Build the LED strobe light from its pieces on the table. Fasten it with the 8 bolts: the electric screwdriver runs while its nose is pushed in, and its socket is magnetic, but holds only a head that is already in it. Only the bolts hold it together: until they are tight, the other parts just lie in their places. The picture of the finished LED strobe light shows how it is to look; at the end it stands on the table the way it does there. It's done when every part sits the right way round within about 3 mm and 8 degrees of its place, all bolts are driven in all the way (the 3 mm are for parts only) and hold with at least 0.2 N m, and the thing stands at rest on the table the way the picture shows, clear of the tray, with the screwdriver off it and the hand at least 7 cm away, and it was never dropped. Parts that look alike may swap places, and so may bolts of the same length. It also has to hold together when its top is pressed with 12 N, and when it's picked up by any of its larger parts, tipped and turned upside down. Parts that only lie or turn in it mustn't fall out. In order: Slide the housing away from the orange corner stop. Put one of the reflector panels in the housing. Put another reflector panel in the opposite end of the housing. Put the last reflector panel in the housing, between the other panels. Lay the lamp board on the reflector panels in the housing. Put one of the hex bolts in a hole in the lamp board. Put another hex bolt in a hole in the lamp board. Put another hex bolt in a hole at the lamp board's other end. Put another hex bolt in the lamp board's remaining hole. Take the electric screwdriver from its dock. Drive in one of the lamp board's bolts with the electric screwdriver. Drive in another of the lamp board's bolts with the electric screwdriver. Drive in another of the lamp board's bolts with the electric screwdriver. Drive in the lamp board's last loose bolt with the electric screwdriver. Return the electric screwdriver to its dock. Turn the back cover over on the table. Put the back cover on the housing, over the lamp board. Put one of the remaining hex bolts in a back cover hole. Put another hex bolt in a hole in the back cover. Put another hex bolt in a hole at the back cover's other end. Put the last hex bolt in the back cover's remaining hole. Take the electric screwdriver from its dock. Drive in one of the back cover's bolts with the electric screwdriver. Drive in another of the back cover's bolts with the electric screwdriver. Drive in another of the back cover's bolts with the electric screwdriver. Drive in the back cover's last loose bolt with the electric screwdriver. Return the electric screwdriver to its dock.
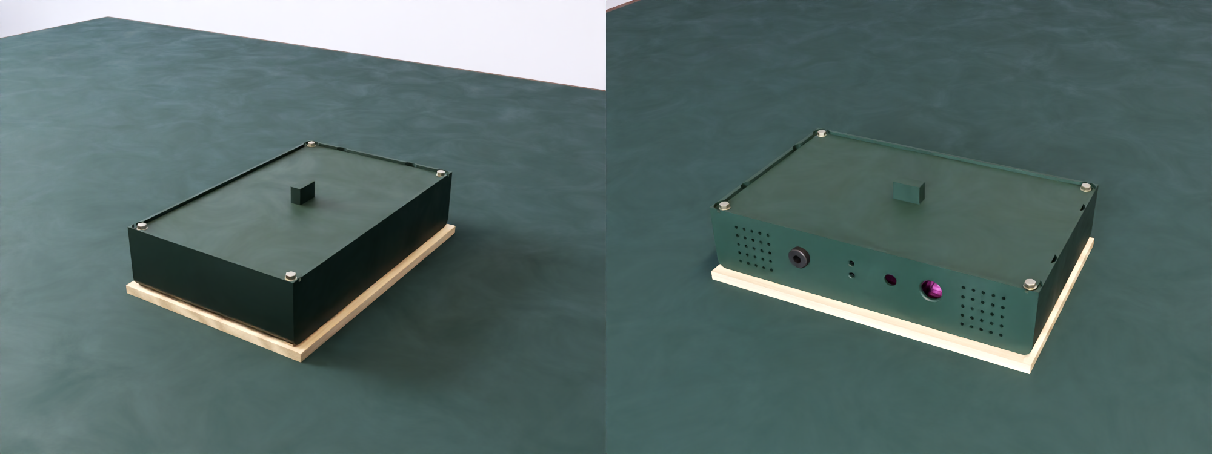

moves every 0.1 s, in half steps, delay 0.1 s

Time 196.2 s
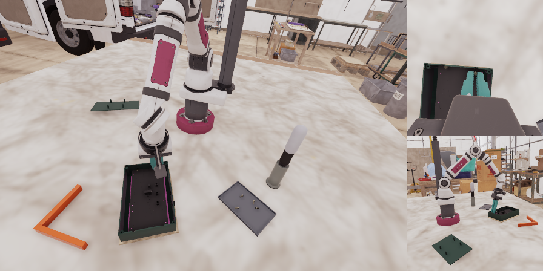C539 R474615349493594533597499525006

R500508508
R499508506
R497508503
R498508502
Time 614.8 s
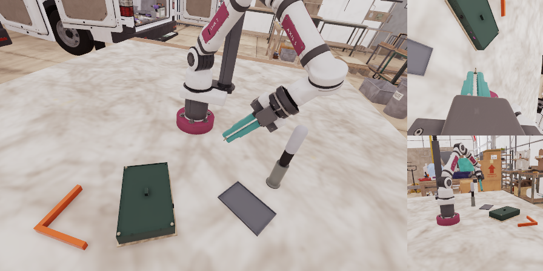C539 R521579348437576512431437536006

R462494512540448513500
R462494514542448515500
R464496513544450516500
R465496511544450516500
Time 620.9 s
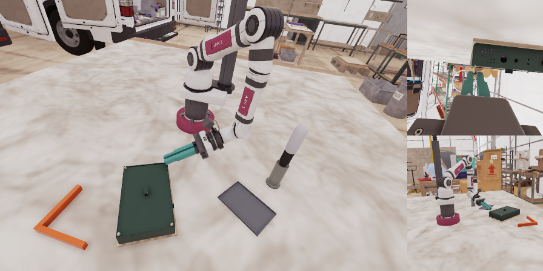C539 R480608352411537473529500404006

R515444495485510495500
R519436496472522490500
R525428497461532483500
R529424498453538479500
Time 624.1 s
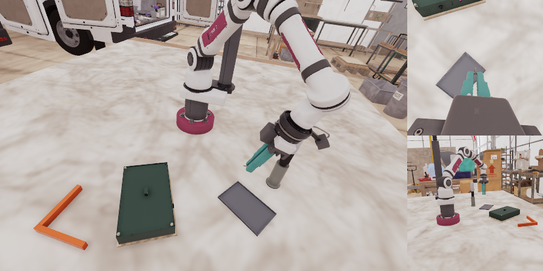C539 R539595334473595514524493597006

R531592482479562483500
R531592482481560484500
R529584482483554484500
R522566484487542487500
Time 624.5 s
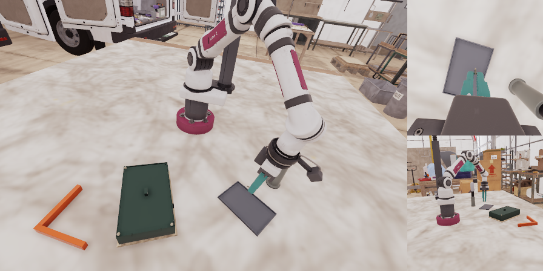C539 R546614331488599510563500577006

R512544490492526492500
R507528495495510495500
R504522499
R502518500
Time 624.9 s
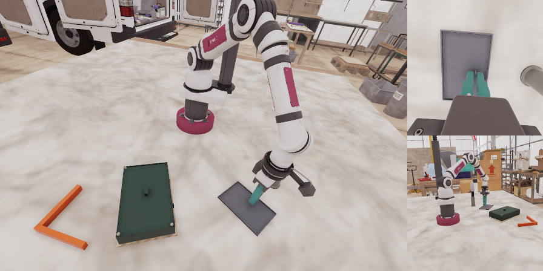C539 R548622329495600506575500566006

R500512500
R500506500
hold
R500502502500500500514
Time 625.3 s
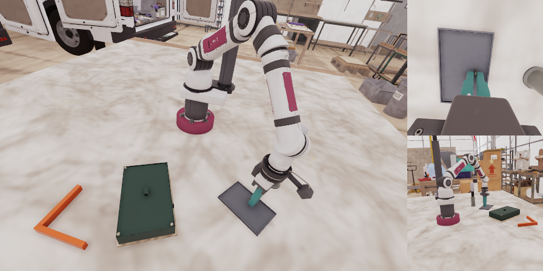C539 R548625329495600506575500566006

R500500500500500500505
R500500500
hold
hold
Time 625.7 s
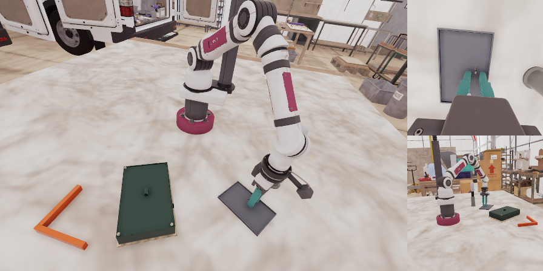C539 R548625329495600506575500566011

hold
R500498500
R500492500
R498486500
R497480497
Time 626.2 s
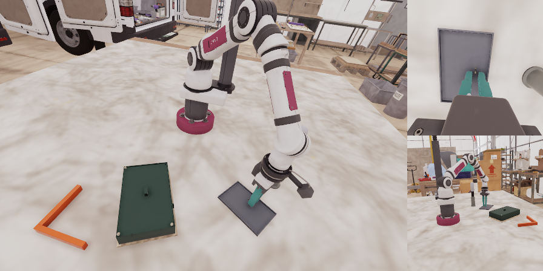C539 R548624329495600506575500566011

R498478498
R500482500
R500490502
hold
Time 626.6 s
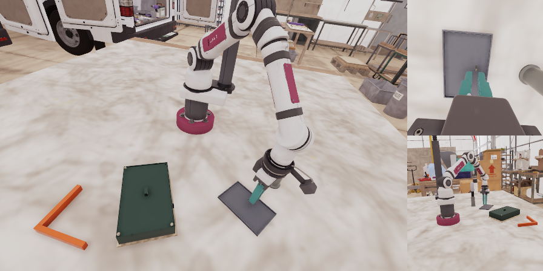C539 R548620329495600506575500566011

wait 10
R500500500500500500503
R502498500500496500500
R502498502500490500500
R502502502500488500500
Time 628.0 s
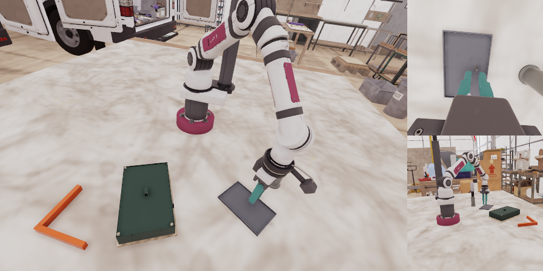C539 R548619329495600506573500568014

R502508502500488500500
R502510500500492500500
R500510500
hold
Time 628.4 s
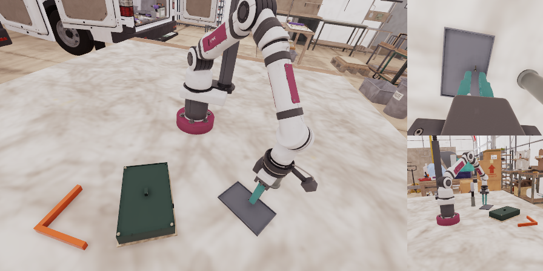C539 R548621329494600505569500573014

hold
hold
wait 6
R500504500
R500508500
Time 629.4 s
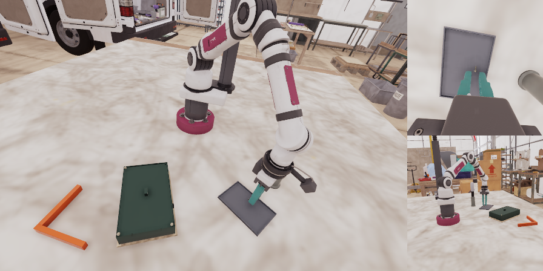C539 R548621329494600505569500573014

R500512500
R500512498
R500512500
R500510500
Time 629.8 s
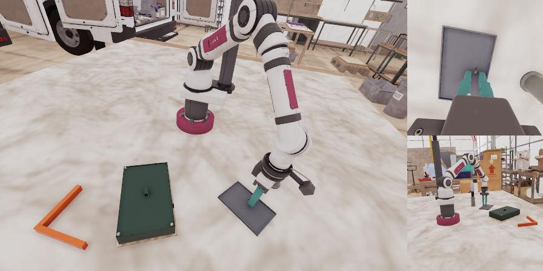C539 R548624329494600505569500573014

R500508500
R500504500
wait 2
R500502500500500500486
hold
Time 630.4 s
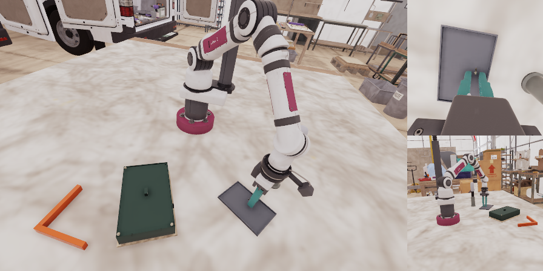C539 R548625329494600505569500573014

hold
hold
hold
R500498500
R500492500
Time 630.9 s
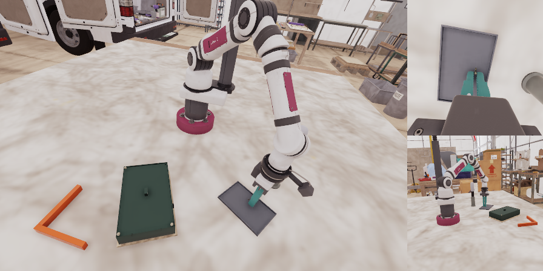C539 R548625329494600505569500573006

R500484500
R500482500
R500484500
R500488500
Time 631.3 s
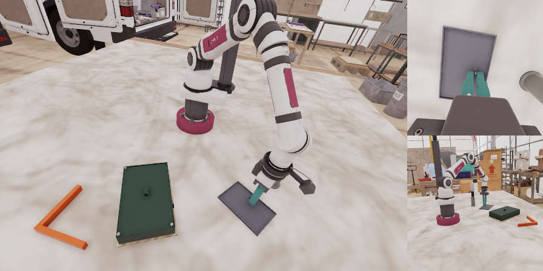C539 R548622329494600505569500573006

hold
hold
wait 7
R491498502502500498500
R479494503507498497500
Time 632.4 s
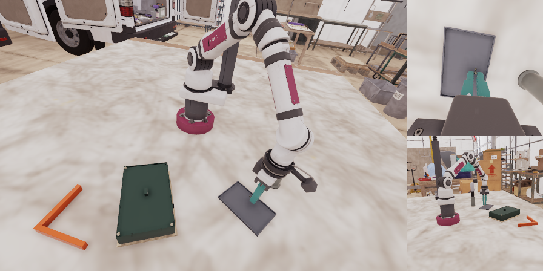C539 R548621329494600505569500573006

R462486506515494497500
R446478511522490493500
R433474518528488486500
R423472522531486480500
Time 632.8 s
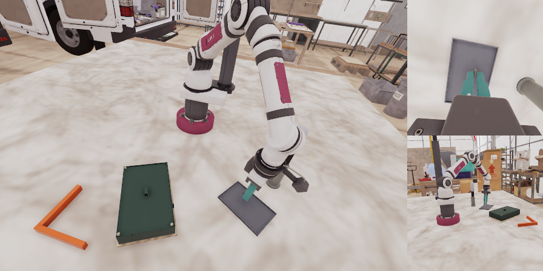C539 R539618331499599516565488575006

R421474525528486474500
R421478525526486467500
R420478527521488462500
R422478528515490458500
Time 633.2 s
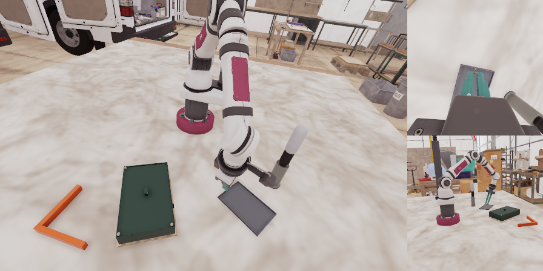C539 R525613335514593533554465577006

R426480527506492454500
R429482525500494453500
R429482523494496452500
R430482521488498450500
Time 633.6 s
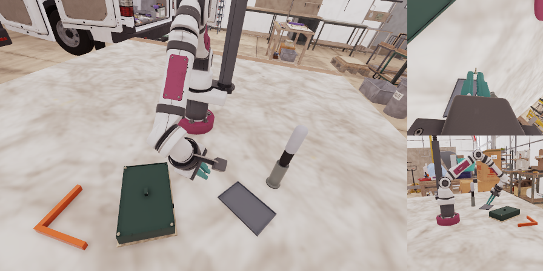C539 R508608341544581539533446577006

R429480523480500451500
R429480525473504453500
R427482525467506456500
R425486526462508459500
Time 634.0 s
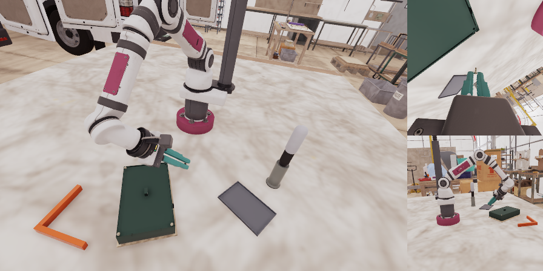C539 R495605345568568528517449584006

R426496527457512462500
R428508527452514465500
R433516526449516472500
R440520523451518479500
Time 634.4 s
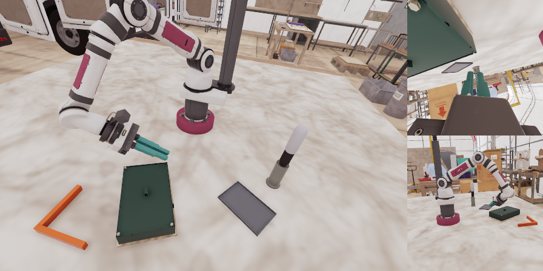C539 R480603351586551503513473595006

R451522520460516487500
R464520513469510491500
R482514506482506496500
R494508501492502500500
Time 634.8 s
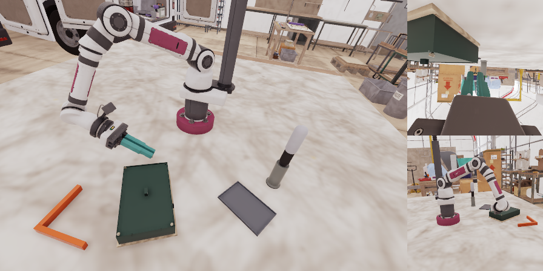C539 R469607355591537480522500598006

R500504498
hold
hold
hold
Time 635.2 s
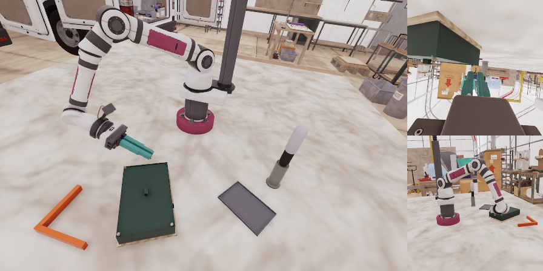C539 R469608355590536478523503597006

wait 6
R502500498
R513498499
R524498495
R535500491500500498500
R541502489
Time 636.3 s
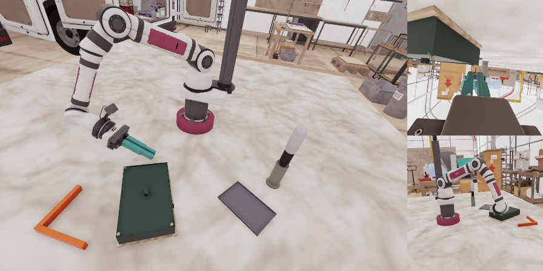C539 R472608354590536478523503597006

R539504488
R531506490
R520508494
R511508498
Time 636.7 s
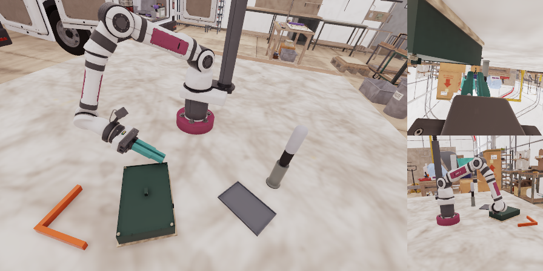C539 R479609352591536478523503597006

R506504499
R504504499500500502500
R500504500
R500504500
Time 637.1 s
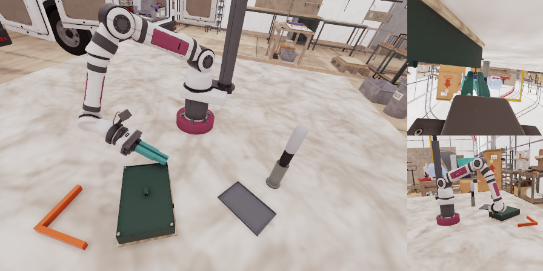C539 R481610351591536478523503597006

hold
R502502498
R504502499
hold
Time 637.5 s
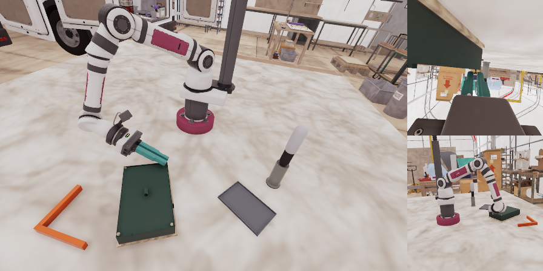C539 R481611352590536478523503597006

R500502498
hold
hold
hold
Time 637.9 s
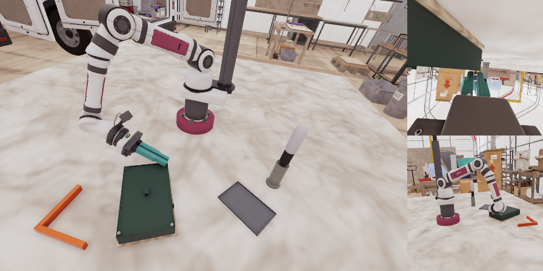C539 R481611351591536478522503597006

hold
hold
hold
hold
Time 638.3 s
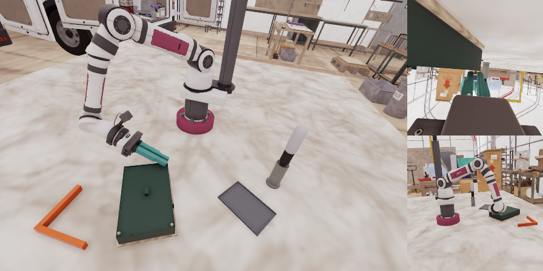C539 R481611351590536478522503597006

R500500498500502500514
R500500498500502500506
hold
R500500500
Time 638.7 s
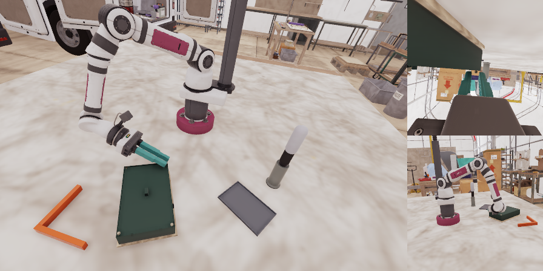C539 R481611351590537477523503597020

hold
R498496502
R496492501
R493484503
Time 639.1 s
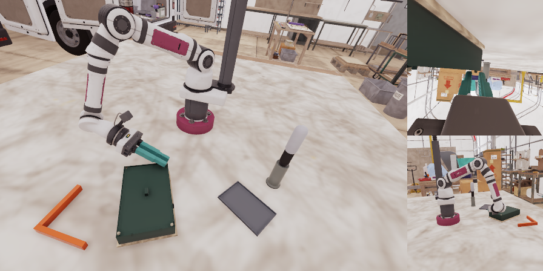C539 R481611351590537477523503597012

R489478504
R487478503
R487482503
R491490502
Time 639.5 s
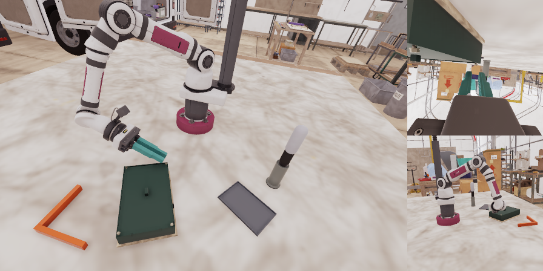C539 R479607352590537477523503597012

R498496502
hold
hold
hold
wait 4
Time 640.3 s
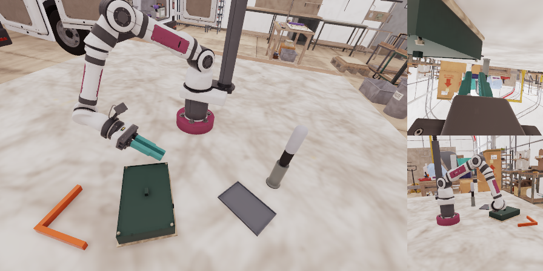C539 R478606352590536477523503597012

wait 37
R502498498500496500540
R511490498499490504540
R525482497500482508540
R542472495501470515534
R555464494500460520500
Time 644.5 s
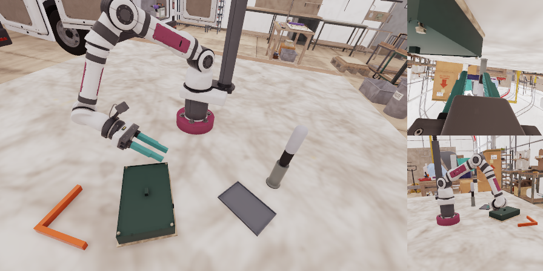C539 R481603352590540486514504599044

R564458496497452524500
R570454497496446526500
R570454499494446525500
R570456499492446525500
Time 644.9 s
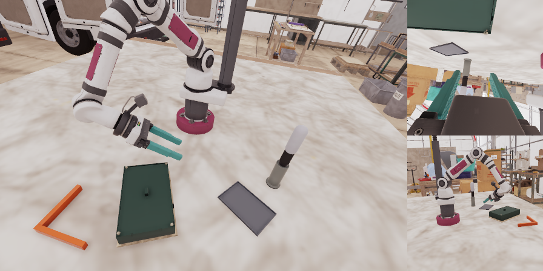C539 R493595351583554512483505598056

R571460501491448523500
R572462499489448522500
R570462499485448519500
R570460497484448519500
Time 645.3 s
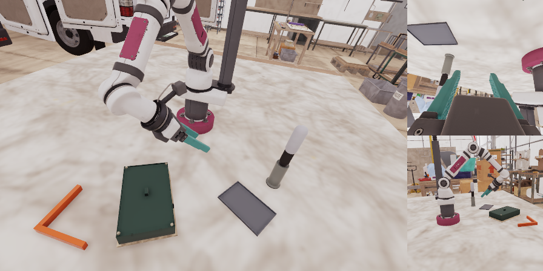C539 R508587351563569536447504585056

R572460499482448517500
R572460499480448516500
R574458500479448514500
R576456498477446511500
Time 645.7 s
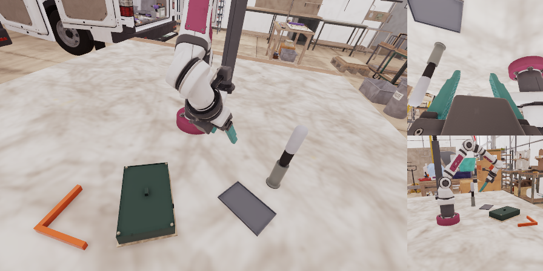C539 R523579351536582545419504558056

R580458497475446509500
R580458497474444508500
R580460497474444507500
R580464497473444502500
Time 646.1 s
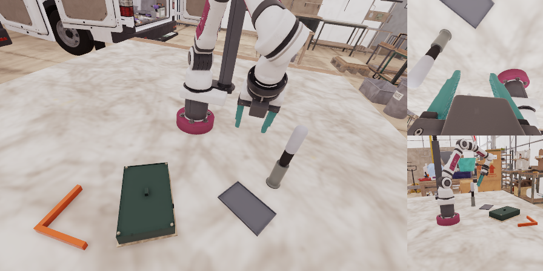C539 R539570350511591539402503522056

R578472499471444500500
R576480500472444498500
R574490500473444494500
R572498499474446490500
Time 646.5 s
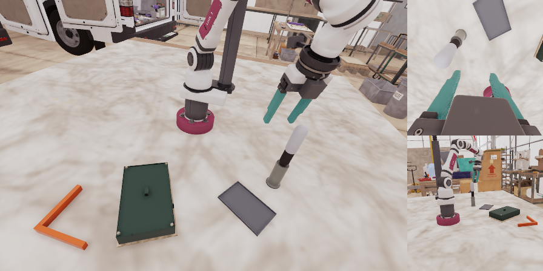C539 R555564351497598521402501480056

R564502500475452490500
R551504499481462492500
R533504497488474491500
R519504498493486494500
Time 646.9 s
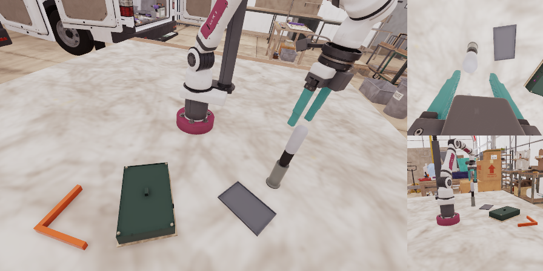C539 R568563351497600504415500448056

R507502497497494497500
hold
hold
hold
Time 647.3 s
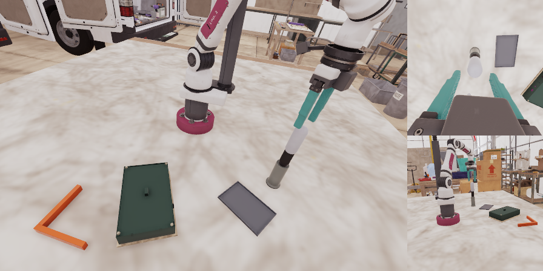C539 R571564351500600500418500442056

hold
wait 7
R500510500
R500522500
R500540500502500500500
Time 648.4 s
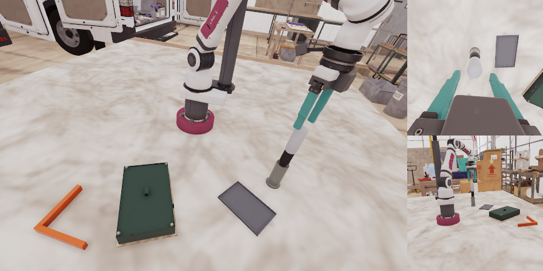C539 R571565350500600500418500443056

R500556500
R500574502
R502582502
R502576500
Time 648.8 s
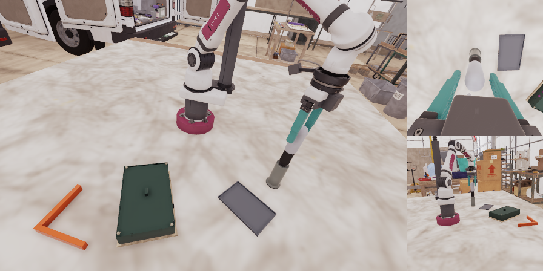C539 R571578351500600501418500443056

R502562500
R500546498
R500530498498500500500
R500518498
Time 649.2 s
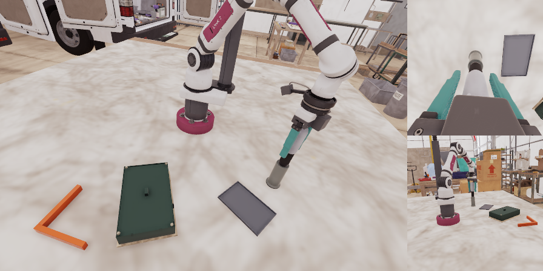C539 R571590351500600501418500443056

R502508498498500498500
hold
R500500500
hold
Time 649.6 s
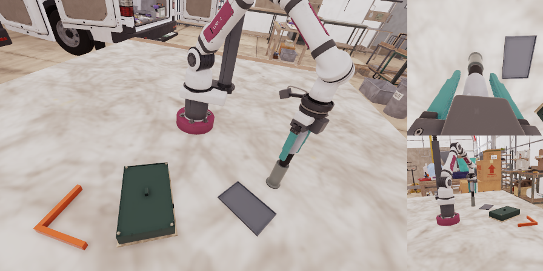C539 R571592350501600500418501443056

R500500500500500500460
R500500500500500500460
R500500500500500500460
R500500500500500500464
hold
